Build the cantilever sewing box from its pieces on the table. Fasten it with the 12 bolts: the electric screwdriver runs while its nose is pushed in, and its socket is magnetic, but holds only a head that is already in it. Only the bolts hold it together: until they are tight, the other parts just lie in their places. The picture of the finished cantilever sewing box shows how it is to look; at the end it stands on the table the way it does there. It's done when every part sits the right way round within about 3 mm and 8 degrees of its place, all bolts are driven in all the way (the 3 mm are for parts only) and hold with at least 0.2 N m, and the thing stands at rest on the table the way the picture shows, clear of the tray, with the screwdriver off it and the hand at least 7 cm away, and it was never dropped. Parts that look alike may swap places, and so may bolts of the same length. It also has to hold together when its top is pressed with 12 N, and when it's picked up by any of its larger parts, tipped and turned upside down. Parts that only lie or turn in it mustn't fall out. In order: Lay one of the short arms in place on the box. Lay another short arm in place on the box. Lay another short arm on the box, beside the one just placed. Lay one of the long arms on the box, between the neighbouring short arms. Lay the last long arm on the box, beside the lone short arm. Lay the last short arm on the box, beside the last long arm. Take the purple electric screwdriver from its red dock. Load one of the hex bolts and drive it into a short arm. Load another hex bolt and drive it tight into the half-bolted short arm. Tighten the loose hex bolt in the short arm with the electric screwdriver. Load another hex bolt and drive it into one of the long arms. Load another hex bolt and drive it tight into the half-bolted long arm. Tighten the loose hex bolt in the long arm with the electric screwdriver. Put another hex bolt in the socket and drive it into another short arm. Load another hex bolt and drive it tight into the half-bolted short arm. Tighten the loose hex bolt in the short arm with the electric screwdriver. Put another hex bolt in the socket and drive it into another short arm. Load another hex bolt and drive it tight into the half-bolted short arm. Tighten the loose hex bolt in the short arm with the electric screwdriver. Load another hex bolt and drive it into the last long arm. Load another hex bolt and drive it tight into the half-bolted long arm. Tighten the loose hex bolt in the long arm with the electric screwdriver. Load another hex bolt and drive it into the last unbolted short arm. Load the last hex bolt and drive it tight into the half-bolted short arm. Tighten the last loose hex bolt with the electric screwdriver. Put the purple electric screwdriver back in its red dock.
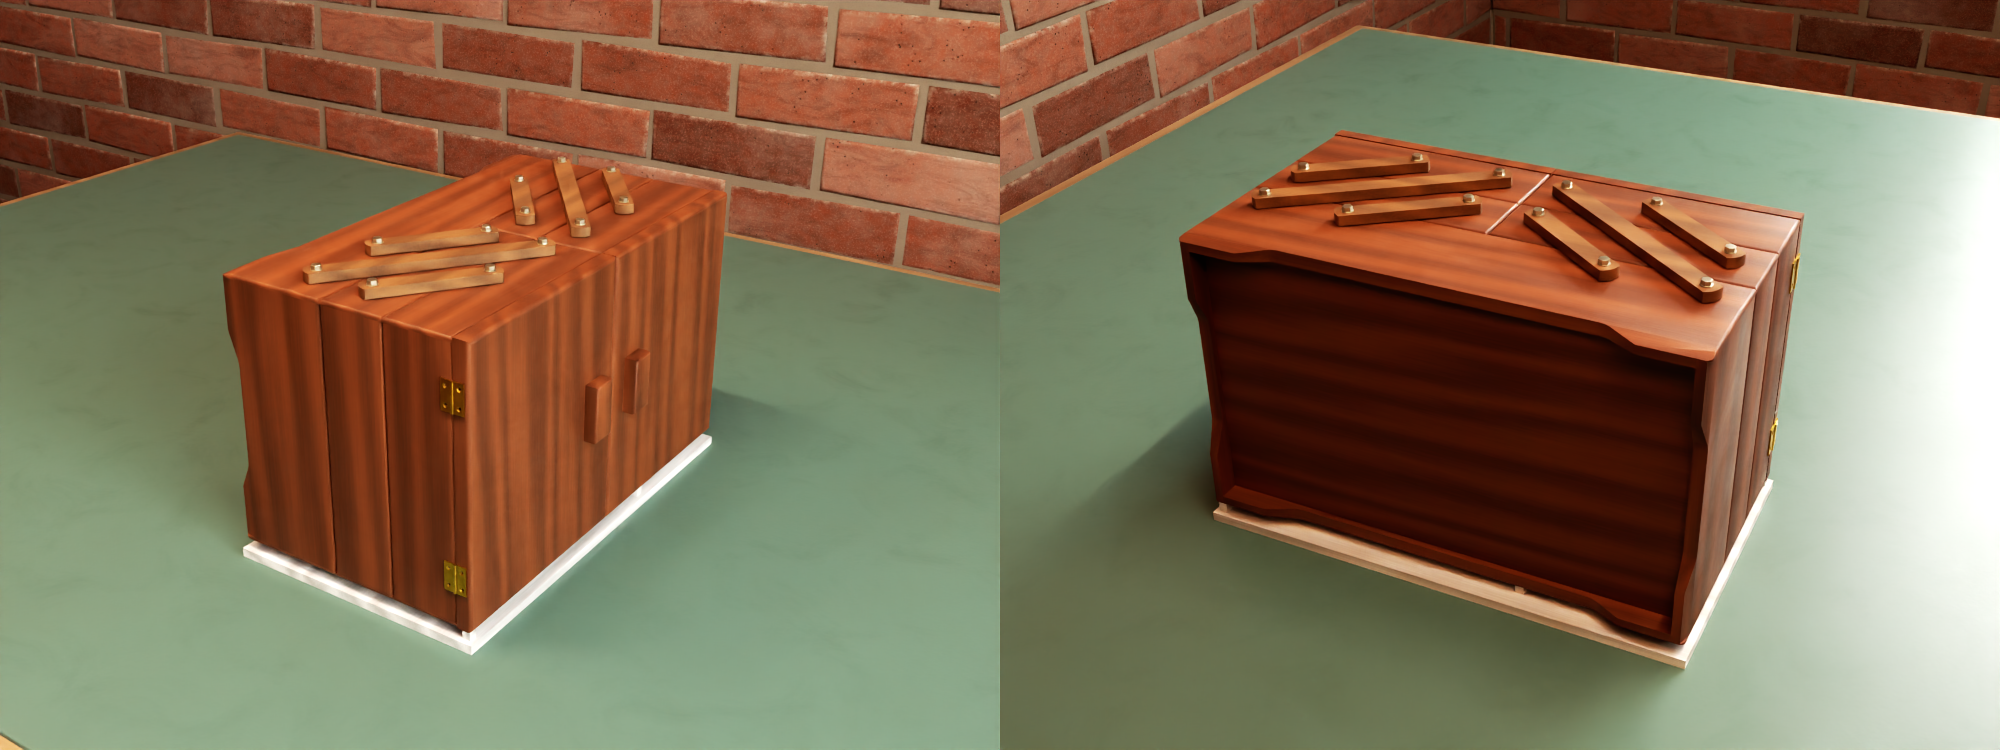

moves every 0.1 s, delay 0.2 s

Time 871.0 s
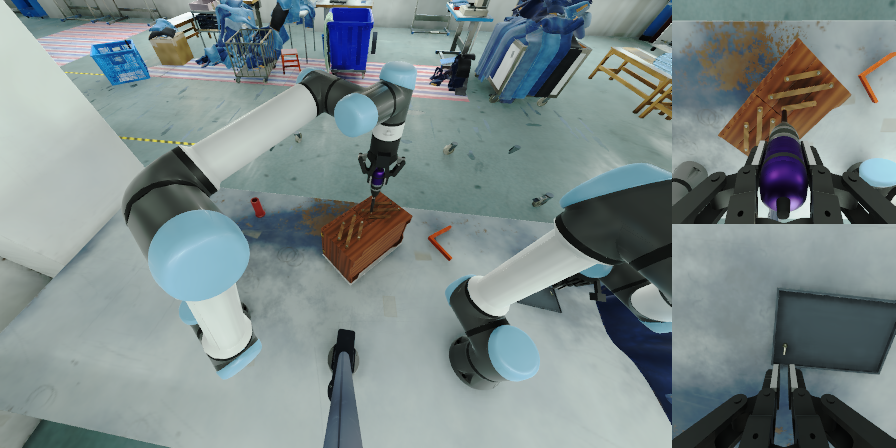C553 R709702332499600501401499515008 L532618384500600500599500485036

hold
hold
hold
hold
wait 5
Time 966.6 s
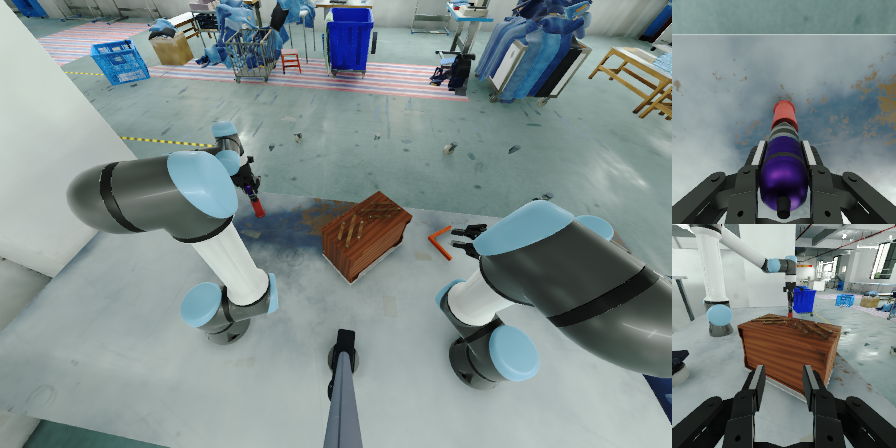C553 R596650352406516532532500595040 L406674429501600501599499485036

L500499500500500500500
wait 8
L499500500500500500525
hold
hold
hold
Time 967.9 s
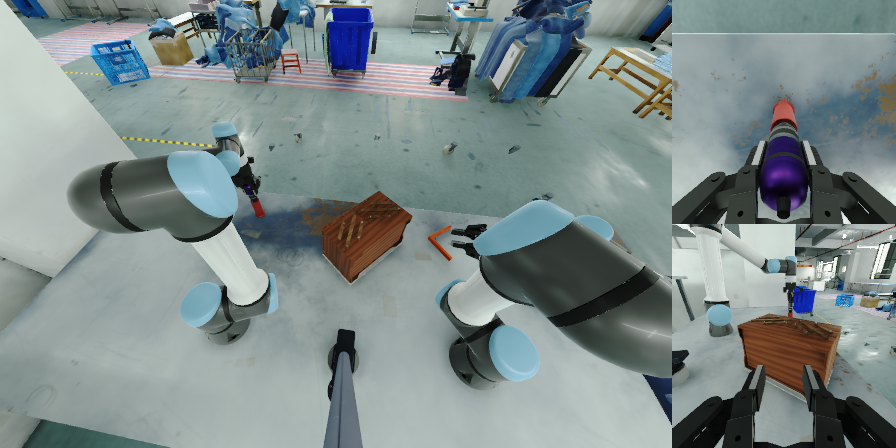C553 R596650352406516532532500595040 L407675429501600501599499485036

hold
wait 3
L500498500
L501492500
L501483501
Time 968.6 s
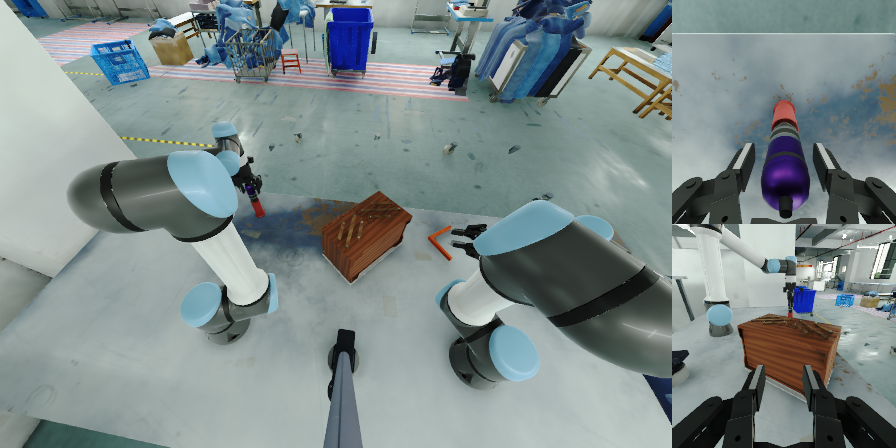C553 R596650352406516532532500595040 L406675429501600501599499485061

L500474501
L500468500
L500465500
L500465500
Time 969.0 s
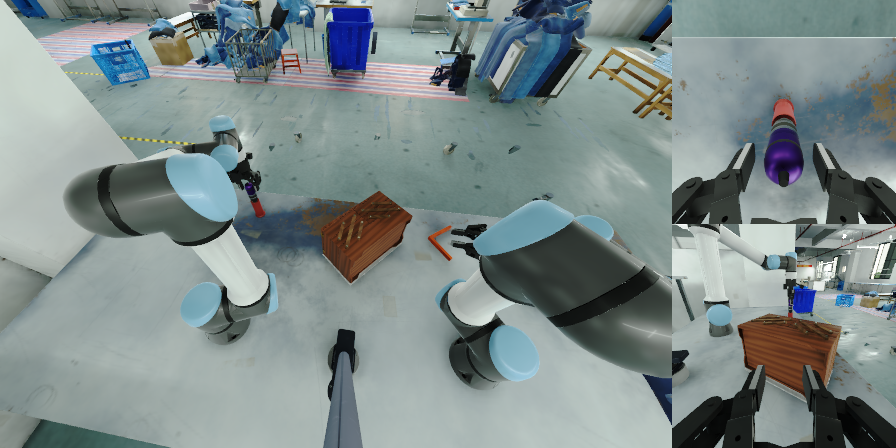C553 R596650352406516532532500595040 L407668429501600501599499485061

L500469499
L500475499
L499480500
L499485500
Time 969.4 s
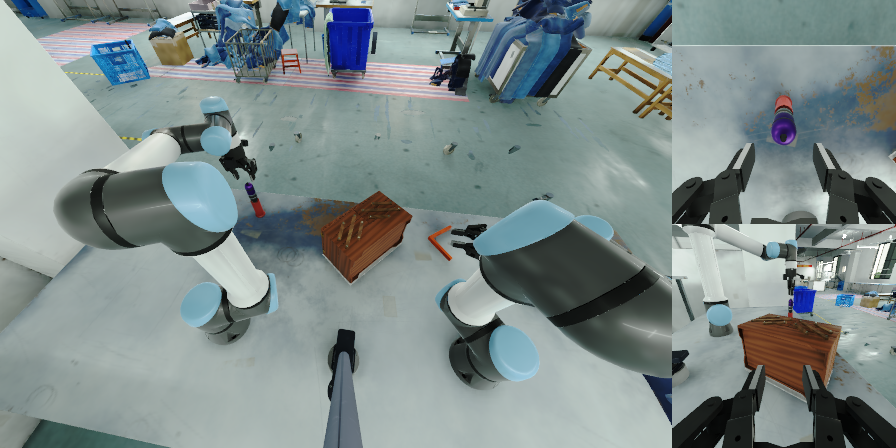C553 R596650352406516532532500595040 L407653429501600501599499485061

L500493500
hold
hold
hold
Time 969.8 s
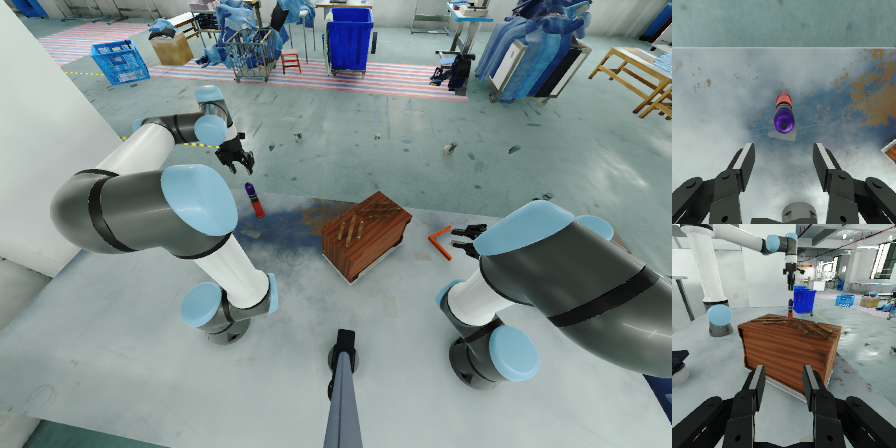C553 R596650352406516532532500595040 L406647429501600501599499485061

hold
hold
hold
hold
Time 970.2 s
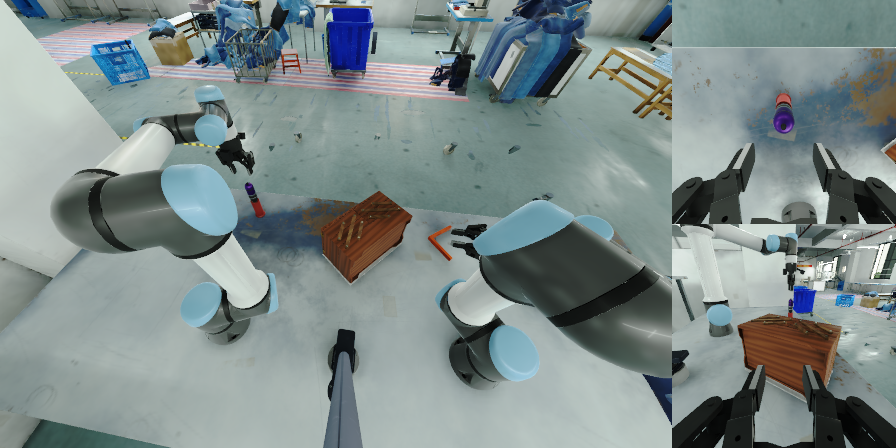C553 R596650352406516532532500595040 L406647429501600501599499485061

hold
hold
hold
hold
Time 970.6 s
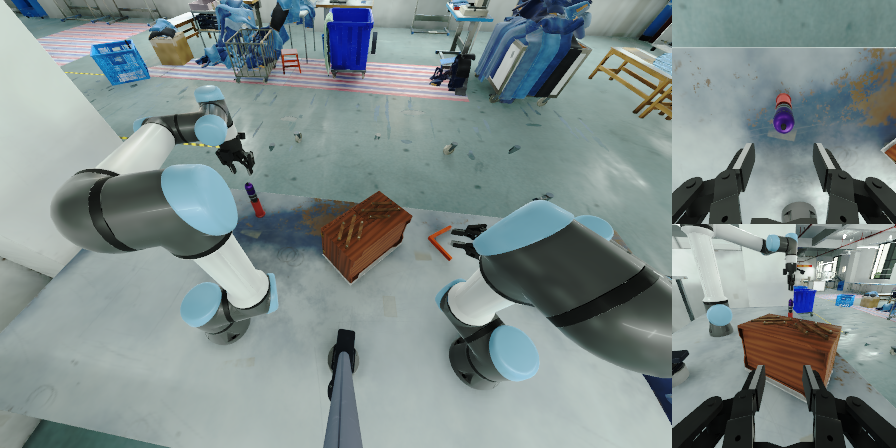C553 R596650352406516532532500595040 L406647429501600501599499485061

done
